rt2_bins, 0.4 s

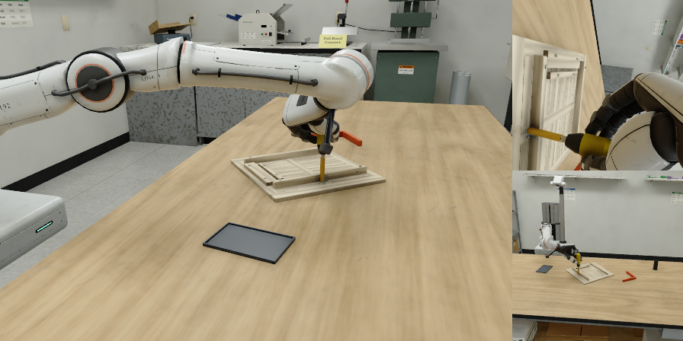R 721 452 892, 27 77 -58, -94 33 1, 24, tips 21 44 176, 34 90 178, 9 88 178, -15 61 79, -31 59 72. Base. Camera 858 -542 1167, -28 90 -34, 96 29 -1

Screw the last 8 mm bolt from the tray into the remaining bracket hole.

0 128 128 128 128 128 128 238 128 128 128 128 128 128 128 128 128 128 128 128 128 128 128 128 128 128
